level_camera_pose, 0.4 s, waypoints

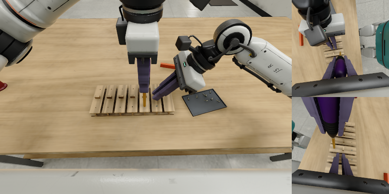R 39 350 257, -57 82 0, 0 0 100, 11. L -5 247 223, 0 100 1, 0 1 -100, 31. Base. Camera 406, 0 82 58, 100 0 0
R510587314443582500500500600011 L499562306500600501500501400031 B500500500

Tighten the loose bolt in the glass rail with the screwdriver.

R510588314444583499500500600011 L499563306500600500500500400000 B499500500
